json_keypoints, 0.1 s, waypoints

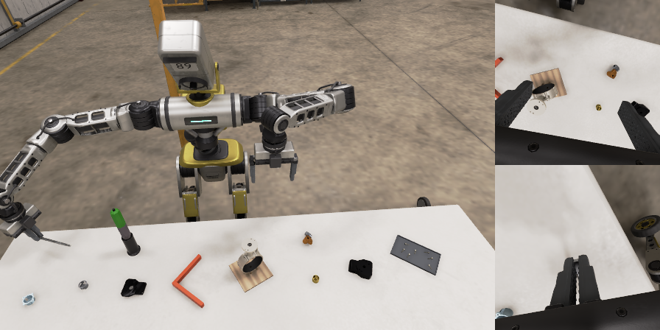R 336 -624 70, -2 9 -100, -93 37 5, 6. L 360 228 315, 0 0 -100, 0 100 0, 110. Base. Camera 1020 127 944, -76 3 -65, 6 100 -3
{"right": {"points": [338.0, -633.9, 189.6, 347.7, -628.4, 69.5, 324.0, -619.0, 70.7]}, "left": {"points": [360.2, 229.0, 435.2, 360.5, 293.4, 314.9, 360.0, 163.4, 315.5]}, "base": [0.0, 0.0, 0.000]}

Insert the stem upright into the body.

{"right": {"points": [328.4, -600.7, 217.0, 332.2, -573.9, 99.6, 312.3, -573.7, 100.7]}, "left": {"points": [359.8, 228.6, 435.6, 361.2, 292.9, 315.2, 358.8, 162.9, 316.0]}}
